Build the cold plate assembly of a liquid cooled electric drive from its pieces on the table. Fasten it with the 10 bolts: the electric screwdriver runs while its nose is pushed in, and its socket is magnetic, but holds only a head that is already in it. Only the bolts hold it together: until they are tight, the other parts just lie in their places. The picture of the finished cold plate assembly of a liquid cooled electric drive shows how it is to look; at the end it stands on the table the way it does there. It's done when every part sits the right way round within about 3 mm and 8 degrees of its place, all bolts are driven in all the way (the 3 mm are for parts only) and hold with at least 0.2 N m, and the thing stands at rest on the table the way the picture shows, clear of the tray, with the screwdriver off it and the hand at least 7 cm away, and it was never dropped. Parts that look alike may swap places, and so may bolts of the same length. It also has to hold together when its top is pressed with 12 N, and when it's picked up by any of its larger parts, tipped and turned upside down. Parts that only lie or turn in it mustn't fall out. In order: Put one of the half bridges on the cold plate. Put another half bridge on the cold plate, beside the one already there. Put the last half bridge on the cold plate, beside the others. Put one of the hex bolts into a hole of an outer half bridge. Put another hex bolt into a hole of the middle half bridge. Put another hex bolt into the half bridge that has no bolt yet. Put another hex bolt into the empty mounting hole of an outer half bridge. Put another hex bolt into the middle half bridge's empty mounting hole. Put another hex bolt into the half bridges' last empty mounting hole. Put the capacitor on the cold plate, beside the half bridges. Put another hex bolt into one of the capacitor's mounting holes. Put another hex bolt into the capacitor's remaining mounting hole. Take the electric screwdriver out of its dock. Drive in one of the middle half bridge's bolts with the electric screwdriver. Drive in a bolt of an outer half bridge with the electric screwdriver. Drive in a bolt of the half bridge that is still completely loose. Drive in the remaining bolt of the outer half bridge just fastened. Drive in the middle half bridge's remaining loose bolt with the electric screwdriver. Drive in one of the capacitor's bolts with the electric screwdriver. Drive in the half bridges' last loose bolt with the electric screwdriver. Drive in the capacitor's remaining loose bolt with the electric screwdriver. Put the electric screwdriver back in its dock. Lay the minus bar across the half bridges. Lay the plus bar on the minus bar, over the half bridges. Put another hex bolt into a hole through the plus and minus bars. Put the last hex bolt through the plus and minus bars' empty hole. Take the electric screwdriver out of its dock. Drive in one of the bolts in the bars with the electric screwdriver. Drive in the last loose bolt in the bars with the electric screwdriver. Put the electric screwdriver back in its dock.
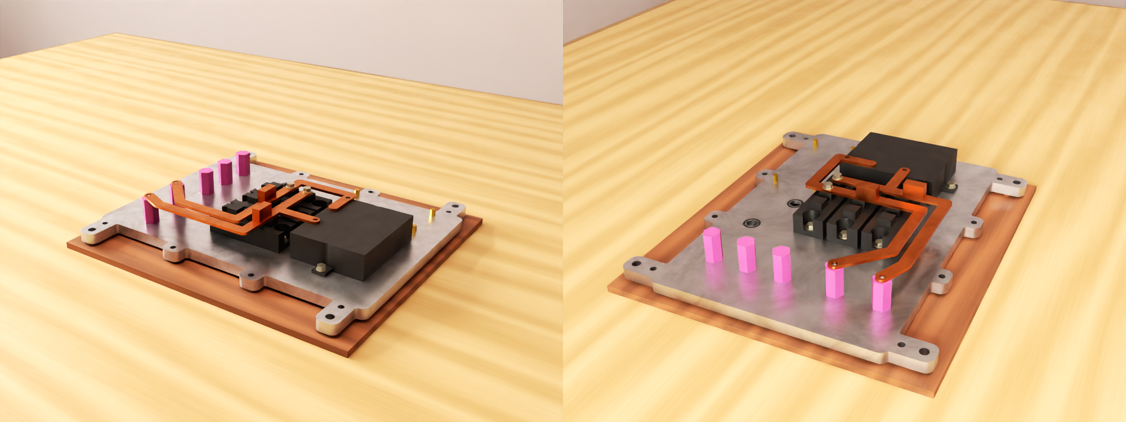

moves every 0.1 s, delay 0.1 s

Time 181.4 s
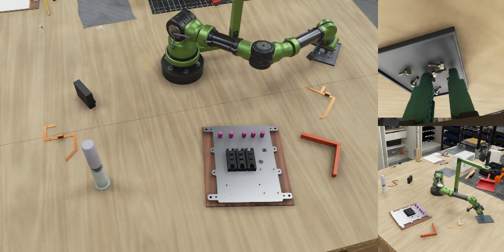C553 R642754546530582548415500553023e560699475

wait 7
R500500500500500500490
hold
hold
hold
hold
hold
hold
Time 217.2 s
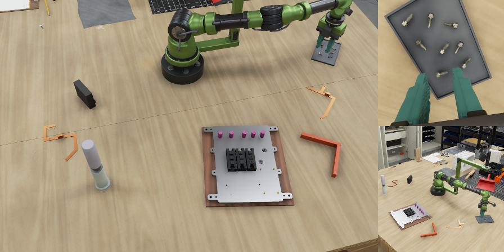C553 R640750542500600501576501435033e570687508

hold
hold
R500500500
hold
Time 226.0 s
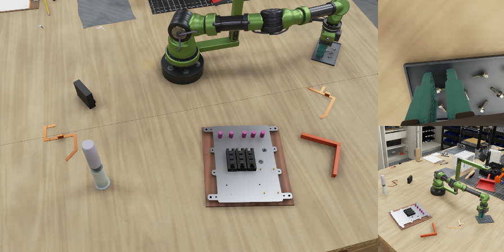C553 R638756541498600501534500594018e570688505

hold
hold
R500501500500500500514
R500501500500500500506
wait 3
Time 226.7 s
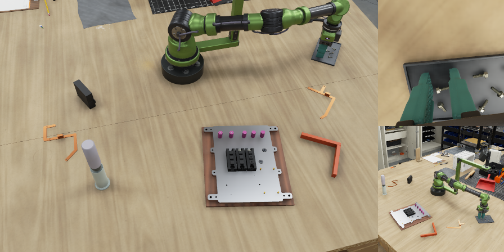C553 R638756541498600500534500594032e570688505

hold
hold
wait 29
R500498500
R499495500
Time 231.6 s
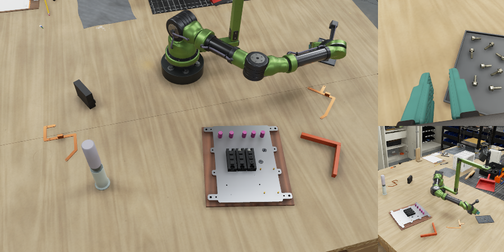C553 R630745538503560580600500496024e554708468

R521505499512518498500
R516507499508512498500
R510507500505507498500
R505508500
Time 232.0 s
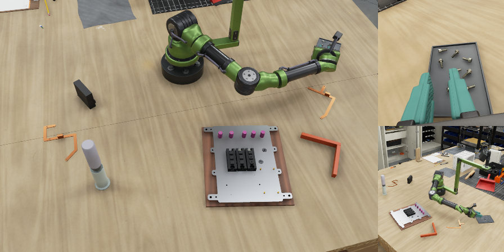C553 R639747538528542586595500468024e549721465

R501505500
hold
R500501500
R500501500500501500500
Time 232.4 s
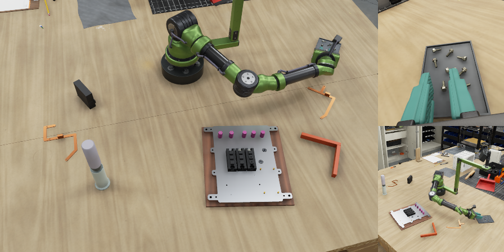C553 R640749538530541586594500467024e549722465

hold
R500500500500500500500
hold
hold
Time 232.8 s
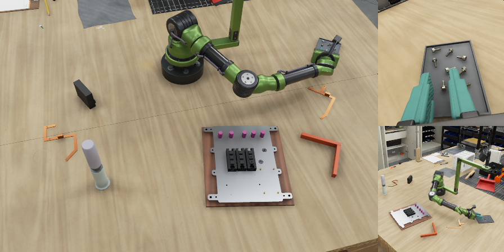C553 R640749538531541586594500466024e548722465

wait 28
R500500500500500500496
R500501501
R501502501500500500489
R501504502
R502506503500499500500
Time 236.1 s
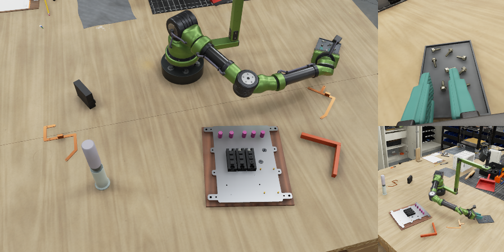C553 R640750538531541586594500466017e549722465

R501506503
R501506502
R500505500
R500503500e500497499
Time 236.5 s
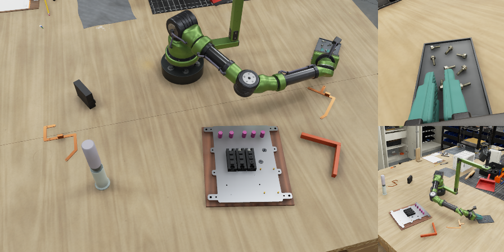C553 R641752539530541586595500467013e549724467

hold
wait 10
R500500500500500500488
hold
hold
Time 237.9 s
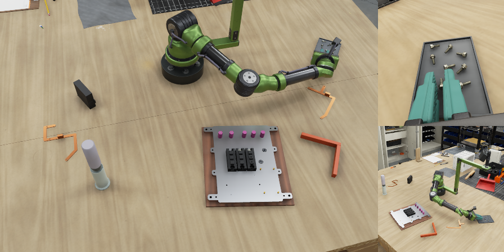C553 R641753539530541586594500467013e550723466

hold
hold
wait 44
R500499500
R500495500
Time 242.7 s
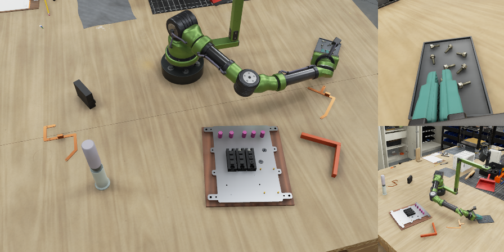C553 R641752539530541586594500467007e550723466

R498491497499500500500
R493487492497500501500
R487485485493500502500
R480485478489500504500
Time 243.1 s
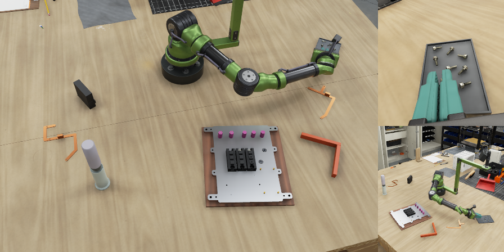C553 R639748537530544585594500467007e549719464

R474487470485500506500
R469492462480499507500
R465497457476499508500e479450485
R463499456474499510500
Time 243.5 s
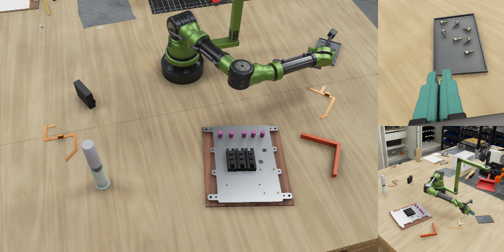C553 R625744521524570567594499467007e539697454

R461499456472498510500
R460497454471497510500e482445505
R460497453472497510500
R461498453474496509500
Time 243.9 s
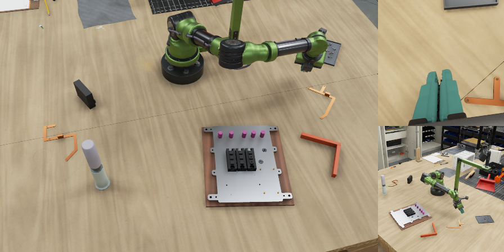C553 R610743503513591538595500469007e532679454

R462498454477495507500e479464509
R462497456481495505500
R462497456485495504500
R463497456489494503500e469482500
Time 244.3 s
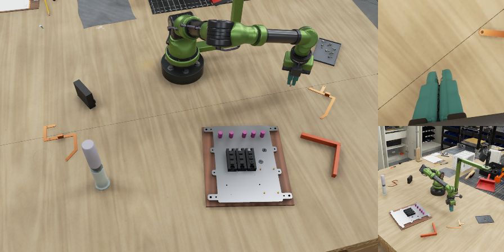C553 R591742482502600506597499476007e519660457

R464497457492494503500
R464497458494494502500
R463497459495494501500e462492498
R463497460496494501500
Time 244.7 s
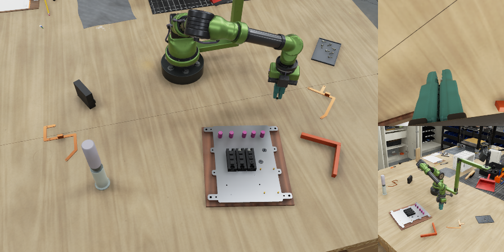C553 R578741466500600498599500484007e508656457

R464497460496495501500
R464498459494495501500
R464499459494495501500e468495506
R464499459494495501500
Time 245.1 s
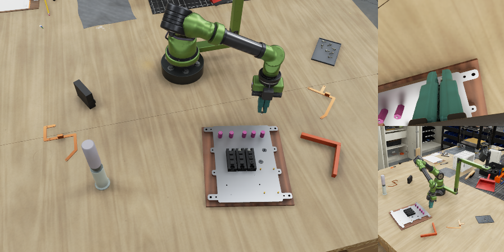C553 R562740448499600490600500492007e492653458

R464499458494495501500
R464500458494496500500e472499507
R465502461494496500500
R469504466495497500500
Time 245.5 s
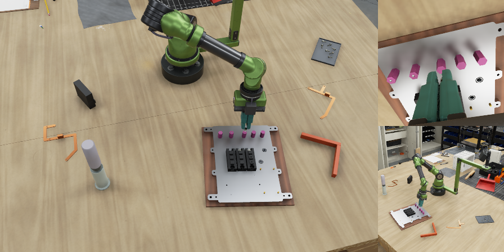C553 R544740429500598481600500500007e476652462

R475506472496498500500e484506501
R481509477497498500500
R488511484
R494512492
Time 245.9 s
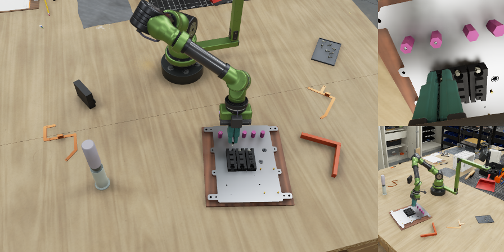C553 R536743419501597477600500503007e471655461

R498511497
R500507499
R500504500
R500502500
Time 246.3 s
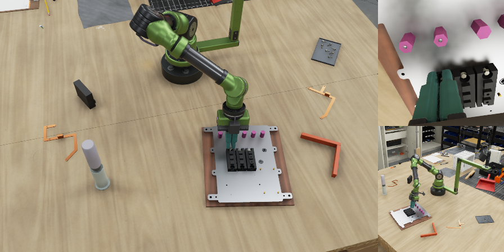C553 R535747418501597477600500503007e471656460

hold
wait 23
R501501500
R501502500
R501502500
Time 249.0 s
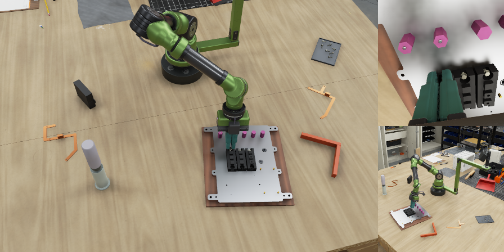C553 R535747418501597477600500503007e471656460

R501502500
hold
R500501500
R500501500
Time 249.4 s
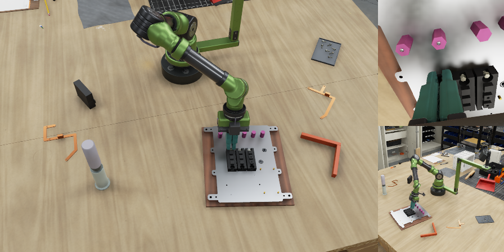C553 R536748418501597477600500503007e472657459

hold
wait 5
R501501500
R501502500
hold
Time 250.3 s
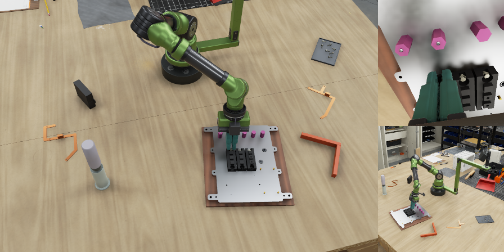C553 R536748418501597477600500503007e472657459

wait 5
R499501500
R499499500
hold
R500500500
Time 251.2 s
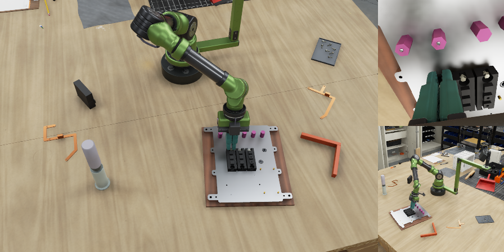C553 R536748418501597477600500503007e472657459

hold
R500501500
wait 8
R500501500
hold
hold
hold
hold
hold
hold
hold
R500502500
hold
hold
hold
hold
hold
hold
R499501500
R499499500
hold
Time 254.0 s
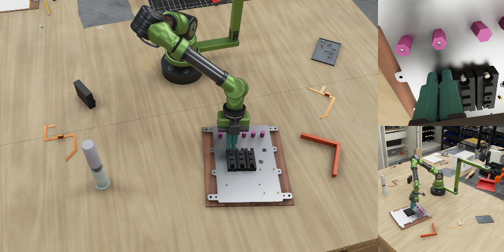C553 R535748418501597477600500503007e472657459

R500500500
hold
R500501501
hold
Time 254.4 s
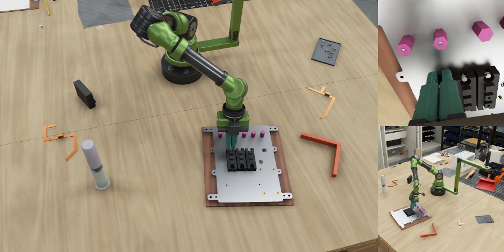C553 R535748418501597477600500503007e471657460

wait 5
R500500500
R501499499
hold
hold
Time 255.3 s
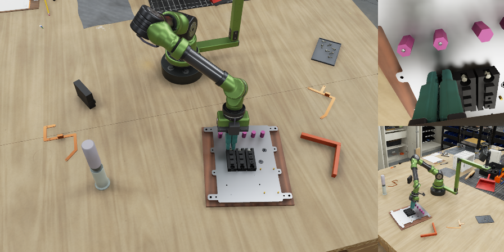C553 R535748418501597477600500503007e472657460

R499501500
hold
R500501500
hold
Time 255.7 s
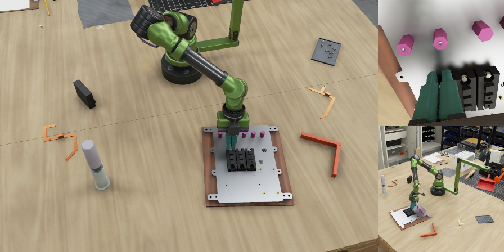C553 R535748418501597477600500503007e472657459

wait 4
R500500500500500500514
R500500500500500500506
hold
hold
hold
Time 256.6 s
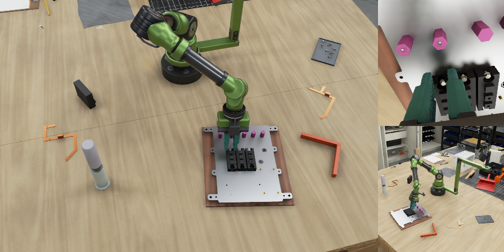C553 R535748418501597477600500503014e472657459

hold
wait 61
R500497501
R501493502500498500500e498499502
R505490507502494500500
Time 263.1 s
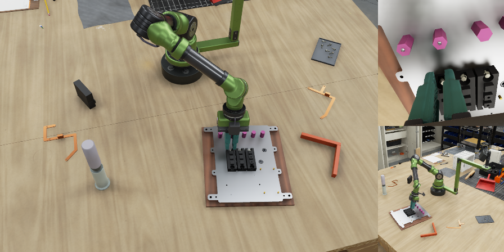C553 R536747418501597477600500504013e471656460

R510489514503489501500
R515488522505481501500
R520489529507474502504
R524492535508469503500e509503494
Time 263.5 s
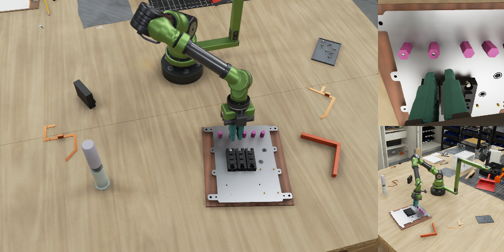C553 R542742427504599485595500530013e472655461

R528496541509465505503
R529499544509462506500
R528500543508462507500e531504489
R527500542507462509500
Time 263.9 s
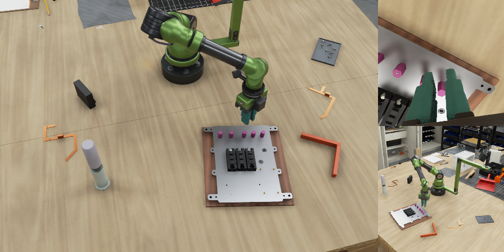C553 R554741445499600499566501575016e482656457

R526500541506462510505
R525499541505462510500e546502497
R526499541503462510506
R526500540501462510500
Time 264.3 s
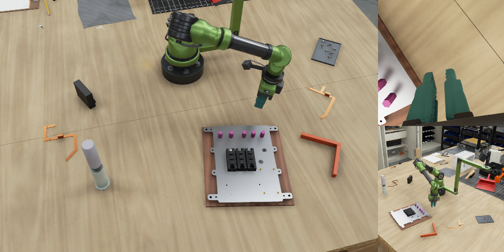C553 R565741463483599502515501599016e502657456

R527500539500462511507e555501513
R527500539498462511500
R528500537497462510500
R529500536495462509500e551502529
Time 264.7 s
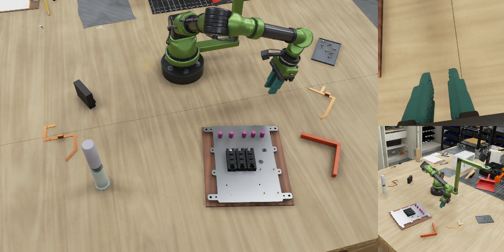C553 R575740477471595489465501594023e520657461

R531501536494462509500
R531500536493462508500
R530498536492462506500
R531499537491462505500e532502541
